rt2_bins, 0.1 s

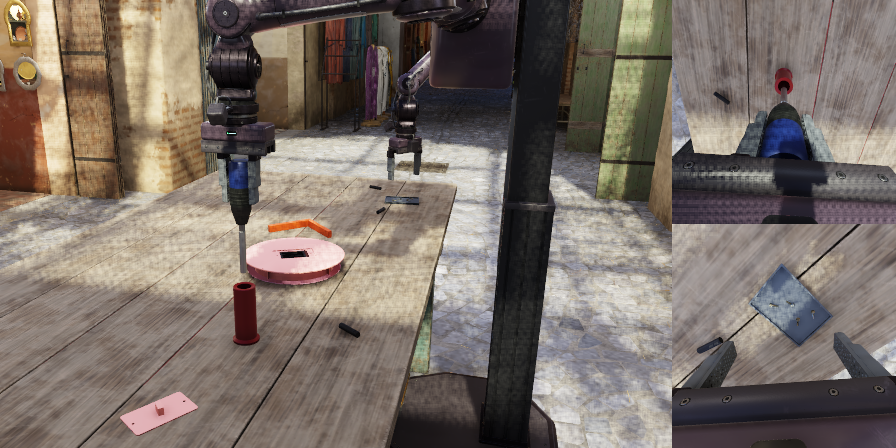R 259 -428 860, 0 0 -100, -57 -82 0, 110. L 377 589 1028, 0 0 -100, 100 0 0, 37. Base. Camera -28 1459 1273, 25 -92 -30, -96 -27 1

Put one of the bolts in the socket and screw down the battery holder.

0 126 127 128 128 129 122 0 128 128 128 128 128 128 255 128 128 128
